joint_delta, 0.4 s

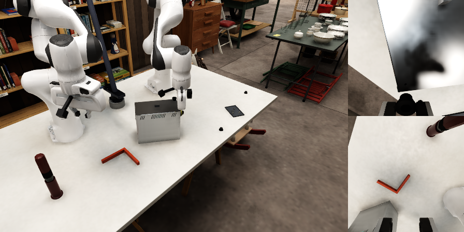R joints -31 -35 23 148 14 65 42, 428 -399 339, 0 1 -100, -87 -50 0, 32. L joints 22 10 12 124 -3 46 82, 521 47 217, 0 0 -100, -71 70 0, 24. Camera 1175 -676 847, -57 58 -58, 72 70 0

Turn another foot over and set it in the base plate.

L508501505507499492514497
